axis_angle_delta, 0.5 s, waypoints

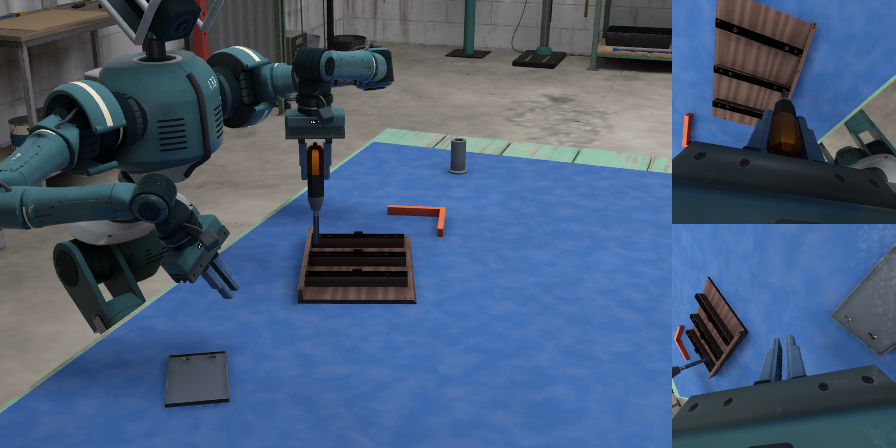R 482 -273 97, 24 47 -85, 11 -88 -46, 8. L 414 41 201, -1 -1 -100, -76 -65 1, 32. Base. Camera 1478 -1224 747, -58 73 -37, 78 62 -1

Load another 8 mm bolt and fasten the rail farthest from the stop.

right position: 0.2 -3.3 -1.5; rotation: 0.01 0.48 -0.88 49.8; gripper: 0.9
left position: -0.1 0.1 -0.6; rotation: 0.97 0.14 0.22 0.5; gripper: 0.0
base: 0.0 0.0 0.0
